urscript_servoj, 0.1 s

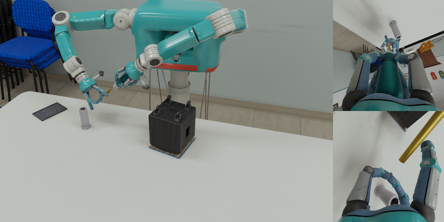R joints 10 88 -36 121 -68 32 -144, 361 -320 881, 30 63 -71, 91 -43 1, 0, tips 0 -4 111, 83 0 117, 0 5 111, -83 0 117. L joints 111 17 -103 88 -35 18 71, 372 -196 1009, -10 -72 -68, 96 12 -26, 26, tips 0 20 122, 20 0 122, 0 -20 122, -21 0 122. Torso joints 457. Base. Camera 1589 264 1693, -82 -17 -55, -20 98 -1
servoj([0.1744, 1.5399, -0.6314, 2.1051, -1.1952, 0.5512, -2.5117]) # right
rq_move(255) # right
set_thumb([0.000, -0.004, 0.111]) # right
set_index([0.083, 0.000, 0.117]) # right
set_middle([0.000, 0.005, 0.111]) # right
set_ring([-0.083, 0.000, 0.117]) # right
servoj([1.9313, 0.2902, -1.7922, 1.5404, -0.6140, 0.3081, 1.2338]) # left
rq_move(202) # left
set_thumb([0.000, 0.020, 0.122]) # left
set_index([0.020, 0.000, 0.122]) # left
set_middle([0.000, -0.020, 0.122]) # left
set_ring([-0.021, 0.000, 0.122]) # left
set_torso([0.457])
set_base([0.000, 0.000, 0.0000])

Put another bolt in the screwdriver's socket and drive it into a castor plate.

servoj([0.1737, 1.5407, -0.6305, 2.1052, -1.1944, 0.5515, -2.5128]) # right
set_thumb([0.000, 0.001, 0.107]) # right
set_index([0.081, 0.000, 0.118]) # right
set_middle([0.000, -0.004, 0.104]) # right
set_ring([-0.083, 0.000, 0.119]) # right
servoj([1.9184, 0.2323, -1.7999, 1.4872, -0.6154, 0.2958, 1.2343]) # left
rq_move(232) # left
set_thumb([0.000, -0.010, 0.101]) # left
set_index([-0.021, 0.005, 0.086]) # left
set_middle([0.001, 0.018, 0.092]) # left
set_ring([0.020, 0.005, 0.087]) # left
set_base([0.000, 0.000, -0.0004])
